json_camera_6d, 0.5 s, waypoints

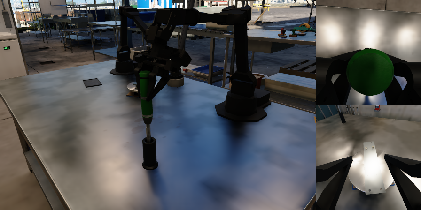R -62 -210 1241, -28 77 -57, -94 -10 32, 62. L -31 -25 595, -26 95 16, -64 -29 71, 29. Camera 438, -3 -92 -40
{"right": {"position": [-0.062, -0.210, 1.241], "rotation": [-0.188, -0.630, -0.754, -0.941, -0.104, 0.323], "gripper": 0.062}, "left": {"position": [-0.031, -0.025, 0.595], "rotation": [-0.724, -0.082, -0.685, -0.639, -0.294, 0.711], "gripper": 0.029}}

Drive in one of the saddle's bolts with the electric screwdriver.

{"right": {"position": [-0.063, -0.210, 1.242], "rotation": [-0.189, -0.630, -0.753, -0.940, -0.107, 0.325], "gripper": 0.062}, "left": {"position": [-0.072, -0.076, 0.639], "rotation": [-0.798, -0.109, -0.593, -0.536, -0.322, 0.780], "gripper": 0.019}}
